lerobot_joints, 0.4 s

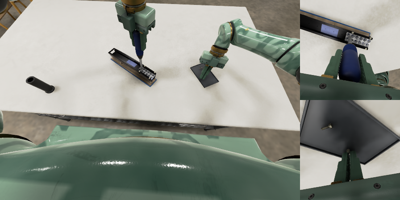R joints 86 40 -92 72 -115 111 11, 505 -267 19, -41 12 -90, -28 -96 0, 4. L joints 112 23 -93 96 134 -110 79, 502 69 206, 0 0 -100, -50 -87 0, 32. Torso joints 242. Base. Camera 164 4 489, 36 2 -93, 7 -100 0
{"right_j1.pos": 86.3, "right_j2.pos": 40.1, "right_j3.pos": -92.1, "right_j4.pos": 72.1, "right_j5.pos": -115.4, "right_j6.pos": 111.5, "right_j7.pos": 10.8, "right_grip.pos": 3, "left_j1.pos": 111.8, "left_j2.pos": 22.7, "left_j3.pos": -92.5, "left_j4.pos": 96.1, "left_j5.pos": 134.4, "left_j6.pos": -109.9, "left_j7.pos": 78.7, "left_grip.pos": 30, "t1.pos": 241.6, "forward.pos": 0.0, "left.pos": 0.0, "turn_left.pos": 0.0}

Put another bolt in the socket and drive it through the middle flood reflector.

{"right_j1.pos": 85.5, "right_j2.pos": 43.6, "right_j3.pos": -90.4, "right_j4.pos": 79.9, "right_j5.pos": -118.6, "right_j6.pos": 106.4, "right_j7.pos": 17.8, "right_grip.pos": 6, "left_j1.pos": 111.4, "left_j2.pos": 22.9, "left_j3.pos": -92.5, "left_j4.pos": 96.5, "left_j5.pos": 133.7, "left_j6.pos": -109.4, "left_j7.pos": 78.7, "left_grip.pos": 0, "t1.pos": 241.4, "forward.pos": 0.0, "left.pos": 0.0, "turn_left.pos": 0.0}
